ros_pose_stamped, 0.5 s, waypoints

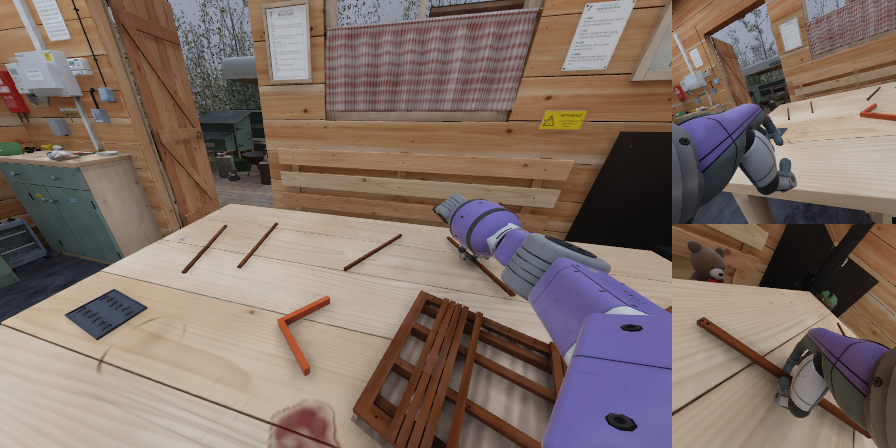R 393 -759 7, -4 -6 -100, -51 -86 7, 1, tips 18 35 106, 18 58 107, 6 45 63, -10 43 56. L 470 271 127, 20 -52 -83, -82 38 -43, 12, tips 17 -28 106, 17 -67 108, 6 -43 74, -10 -41 66. Base. Head -38 26. Camera 197 -57 428, 71 -55 -44, -62 -79 0
right_pose: {position: {x: 0.3933, y: -0.7587, z: 0.0071}, orientation: {x: 0.963, y: -0.267, z: -0.010, w: 0.035}}
right_gripper: {position: 0.0008}
right_thumb: {thumb_x: 0.0181, thumb_y: 0.0354, thumb_z: 0.1060}
right_index: {index_x: 0.0184, index_y: 0.0575, index_z: 0.1074}
right_middle: {middle_x: 0.0061, middle_y: 0.0447, middle_z: 0.0628}
right_ring: {ring_x: -0.0099, ring_y: 0.0428, ring_z: 0.0560}
left_pose: {position: {x: 0.4704, y: 0.2710, z: 0.1266}, orientation: {x: 0.481, y: -0.828, z: 0.286, w: 0.048}}
left_gripper: {position: 0.0125}
left_thumb: {thumb_x: 0.0170, thumb_y: -0.0276, thumb_z: 0.1061}
left_index: {index_x: 0.0175, index_y: -0.0669, index_z: 0.1078}
left_middle: {middle_x: 0.0063, middle_y: -0.0434, middle_z: 0.0739}
left_ring: {ring_x: -0.0103, ring_y: -0.0406, ring_z: 0.0658}
base: {forward: 0.0000, left: 0.0000, turn_left: 0.000}
head: {pan: -0.663, tilt: 0.459}

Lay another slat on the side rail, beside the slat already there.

right_pose: {position: {x: 0.3944, y: -0.7589, z: 0.1121}, orientation: {x: 0.963, y: -0.267, z: -0.009, w: 0.034}}
right_gripper: {position: 0.0000}
right_thumb: {thumb_x: 0.0184, thumb_y: 0.0414, thumb_z: 0.1029}
right_index: {index_x: 0.0201, index_y: 0.0498, index_z: 0.1031}
right_middle: {middle_x: 0.0062, middle_y: 0.0448, middle_z: 0.0628}
right_ring: {ring_x: -0.0099, ring_y: 0.0424, ring_z: 0.0561}
left_pose: {position: {x: 0.4704, y: 0.2716, z: 0.2320}, orientation: {x: 0.480, y: -0.828, z: 0.286, w: 0.047}}
left_thumb: {thumb_x: 0.0173, thumb_y: -0.0282, thumb_z: 0.1063}
left_index: {index_x: 0.0174, index_y: -0.0669, index_z: 0.1077}
left_middle: {middle_x: 0.0063, middle_y: -0.0434, middle_z: 0.0734}
left_ring: {ring_x: -0.0102, ring_y: -0.0406, ring_z: 0.0659}
base: {forward: 0.0000, left: 0.0001, turn_left: 0.000}
